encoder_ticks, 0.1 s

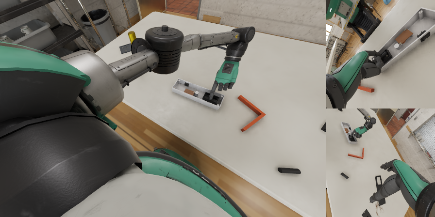R joints 21 66 30 109 95 -103 -22, 404 -408 317, 0 0 -100, 76 65 0, 96, tips 15 -12 123, 21 102 125, 4 106 125, -13 106 121, -28 105 102. L joints 86 4 -90 35 -71 102 31, 539 46 43, 7 -17 -98, 100 6 6, 0, tips 32 -78 94, 29 -110 121, 5 -40 64, -10 -38 59, -22 -37 54. Torso joints 220. Base. Head 35 54. Camera 122 42 492, 35 34 -87, 57 -82 -9
2285,2801,2390,3285,3127,878,1799,96,15,-12,123,21,102,125,4,106,125,-13,106,121,-28,105,102,3026,2094,1023,2442,1246,3208,2402,0,32,-78,94,29,-110,121,5,-40,64,-10,-38,59,-22,-37,54,220,0,0,2048,2450,2663

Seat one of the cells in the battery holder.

2285,2802,2389,3285,3127,878,1799,96,15,-12,123,21,105,125,4,107,125,-13,107,121,-28,105,102,3026,2093,1022,2441,1245,3207,2401,0,32,-78,94,29,-109,121,5,-41,64,-10,-37,59,-22,-37,54,220,0,0,2048,2449,2663
